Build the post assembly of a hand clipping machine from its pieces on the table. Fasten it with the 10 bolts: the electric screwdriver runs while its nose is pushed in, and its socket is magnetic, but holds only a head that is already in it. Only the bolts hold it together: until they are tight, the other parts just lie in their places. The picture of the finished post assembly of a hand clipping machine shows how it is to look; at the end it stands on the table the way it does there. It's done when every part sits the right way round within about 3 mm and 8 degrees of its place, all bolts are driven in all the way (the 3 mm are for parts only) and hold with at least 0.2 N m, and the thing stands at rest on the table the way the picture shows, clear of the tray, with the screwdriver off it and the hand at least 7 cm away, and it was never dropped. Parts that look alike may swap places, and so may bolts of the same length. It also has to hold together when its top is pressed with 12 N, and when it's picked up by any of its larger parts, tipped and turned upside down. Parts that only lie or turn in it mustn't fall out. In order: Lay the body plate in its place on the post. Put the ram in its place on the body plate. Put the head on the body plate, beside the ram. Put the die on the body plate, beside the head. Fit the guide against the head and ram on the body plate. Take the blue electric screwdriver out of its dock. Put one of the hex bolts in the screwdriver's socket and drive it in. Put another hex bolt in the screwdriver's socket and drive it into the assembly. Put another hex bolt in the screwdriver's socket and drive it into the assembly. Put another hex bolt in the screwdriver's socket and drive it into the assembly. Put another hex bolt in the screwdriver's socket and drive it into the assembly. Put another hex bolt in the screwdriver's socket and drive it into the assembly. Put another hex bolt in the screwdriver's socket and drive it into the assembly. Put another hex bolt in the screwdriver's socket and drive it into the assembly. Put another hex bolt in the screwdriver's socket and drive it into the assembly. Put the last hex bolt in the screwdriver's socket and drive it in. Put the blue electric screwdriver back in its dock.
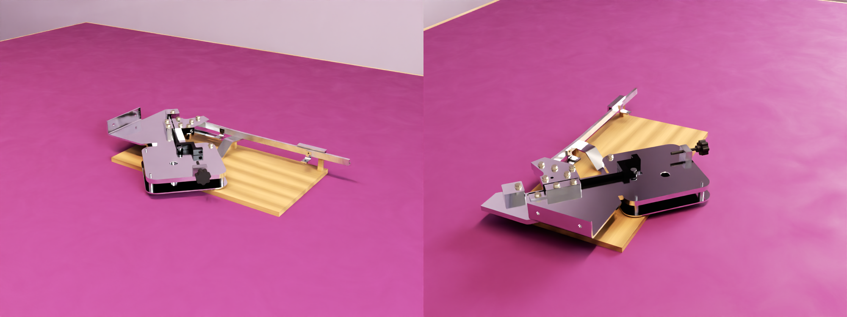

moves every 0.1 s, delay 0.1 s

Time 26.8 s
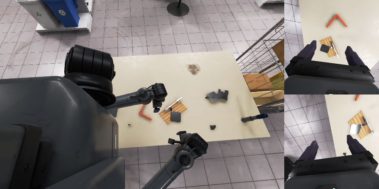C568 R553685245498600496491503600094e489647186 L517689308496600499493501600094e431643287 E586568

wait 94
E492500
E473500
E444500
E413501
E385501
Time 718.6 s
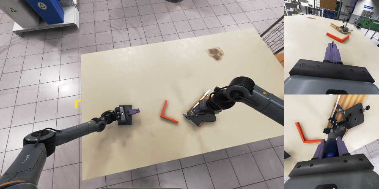C569 R584670291497600504597503476035e634582240 L492698295596506526527500404002e395627244 E500569

hold
hold
hold
hold
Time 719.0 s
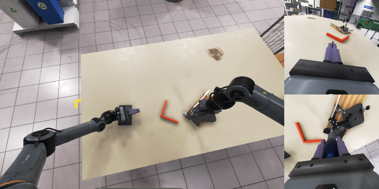C569 R584670291497600503597503476035e634582240 L492698295596506526527500404002e395627244 E500569

R500504499
hold
hold
hold
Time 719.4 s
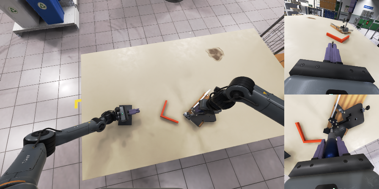C569 R584670291497600504597503476035e634582240 L492698295596506526527500404002e395627244 E500569

hold
hold
hold
hold
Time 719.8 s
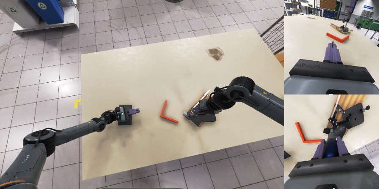C569 R584670291497600503597503476035e634582240 L492698295596506526527500404002e395627244 E500569

hold
hold
hold
hold
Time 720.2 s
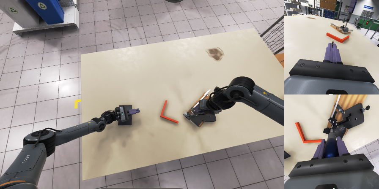C569 R584670291497600504597503476035e634582240 L492698295596506526527500404002e395627244 E500569

hold
hold
R500505500
hold
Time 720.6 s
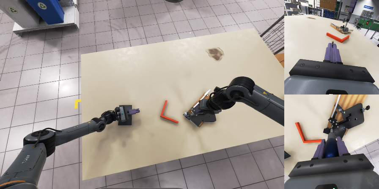C569 R584670291497600504597503476035e634582240 L492698295596506526527500404002e395627244 E500569

R499504500
R498504499
hold
R499504498
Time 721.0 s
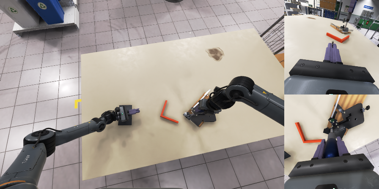C569 R584670291498600503597503476035e634582241 L492698295596506526527500404002e395627244 E500569

R500504498
R501504498
hold
R501504500
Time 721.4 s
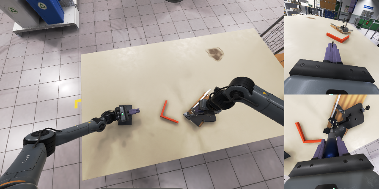C569 R584670291498600504597503476035e634582240 L492698295596506526527500404002e395627244 E500569

R501505501
R500504501
R499504500
hold
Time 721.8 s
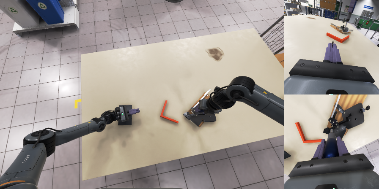C569 R584670291497600503597504476035e634582240 L492698295596506527527500404002e395627244 E500569

R499505499
R500505498
hold
hold
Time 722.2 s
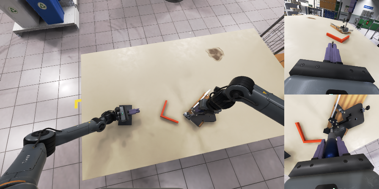C569 R584670291497600503597503476035e634582240 L492698295596506526527500404002e395627244 E500569

hold
Re497521492
R500504499
hold
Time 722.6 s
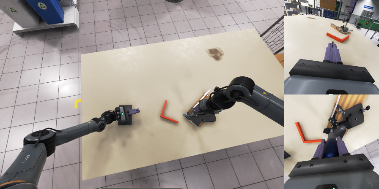C569 R584671291497600504597503476035e633588238 L492698295596506526526500404002e395628244 E500569

hold
R500504499
hold
hold
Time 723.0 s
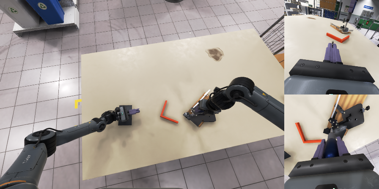C569 R584671291497600504597503476035e633588238 L492699295596506526527500404002e395628244 E500569

R499505499
hold
R500504499
hold
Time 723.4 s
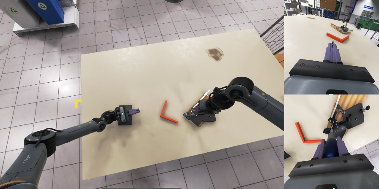C569 R584671291498600503597503476035e633588239 L492699295596506526527500404002e395628244 E500569

R500505499
hold
hold
hold
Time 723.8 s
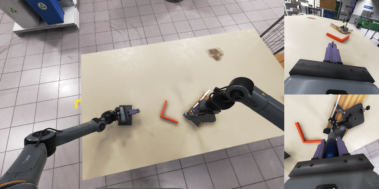C569 R584671291497600504597503476035e633588238 L492699295596506526527500404002e395628244 E500569

hold
hold
hold
hold
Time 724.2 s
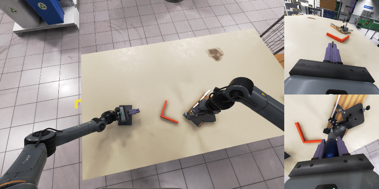C569 R584671291498600504597503476035e633588238 L492699295596506526527500404002e395628244 E500569

hold
hold
hold
hold
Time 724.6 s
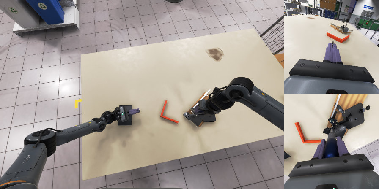C569 R584671291498600503597503476035e633588239 L492699295596506526527500404002e395628244 E500569

hold
hold
hold
hold
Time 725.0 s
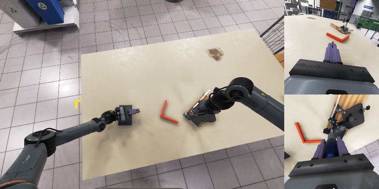C569 R584671291498600504597503476035e633588239 L492699295596506526527500404002e395628244 E500569

hold
hold
R500504499
hold
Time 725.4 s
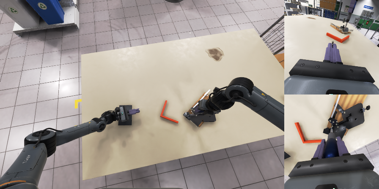C569 R584671291498600504597503476035e633588238 L492699295596506526527500404002e395628244 E500569

R500504499
hold
hold
R499505499
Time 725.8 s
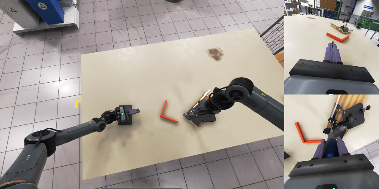C569 R584671291497600504597503476035e633588238 L492699295596506526527500404002e395628244 E500569

hold
hold
hold
hold
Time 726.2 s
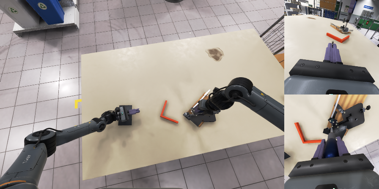C569 R584672291498600503597503476035e633588239 L492699295596506526527500404002e395628244 E500569

hold
hold
R500504499
hold
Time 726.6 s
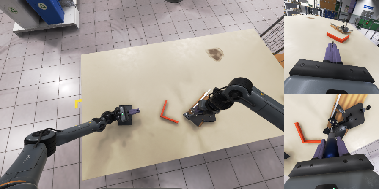C569 R584672291498600503597503476035e633589239 L492699295596506526527500404002e395628244 E500569

hold
hold
R500505499
R500504499
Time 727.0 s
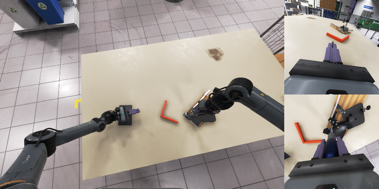C569 R584672291498600504597503476035e633588238 L492699295596506526527500404002e395628244 E500569

hold
R499504499
hold
hold
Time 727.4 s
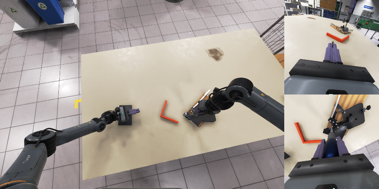C569 R584672291498600504597503476035e633588238 L492699295596506526527500404002e395628244 E500569

R500504499
hold
hold
R500505499
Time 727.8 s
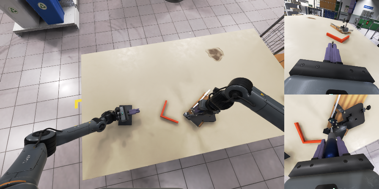C569 R584672291498600503597503476035e633589239 L492699295596506526527500404002e395628244 E500569

hold
hold
hold
hold
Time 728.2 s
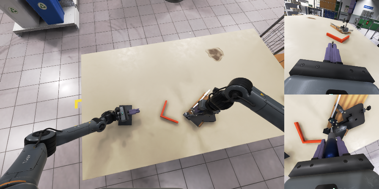C569 R584672291498600503597503476035e633589239 L492699295596506526527500404002e395628244 E500569

hold
hold
R499504499
hold
hold
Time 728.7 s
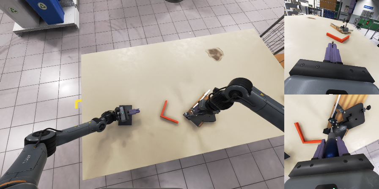C569 R584672291498600503597503476035e633589239 L492699295596506526527500404002e395628244 E500569

hold
hold
hold
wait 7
R500502499
